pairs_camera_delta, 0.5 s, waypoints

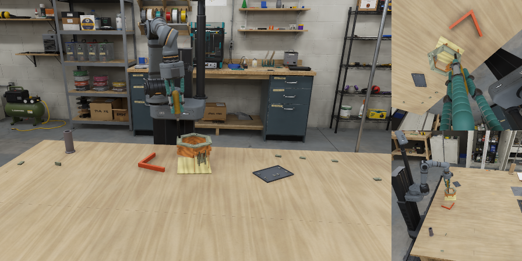R -82 -93 1267, 9 95 31, -96 1 26, 30. Base. Camera 595, 0 -94 -33

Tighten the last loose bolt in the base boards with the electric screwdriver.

position x=-38 y=+5 z=+10 rotation rx=-4.1 ry=+5.3 rz=-15.0 grip=-10 | base forward=+0 left=+0 turn_left=+0.0
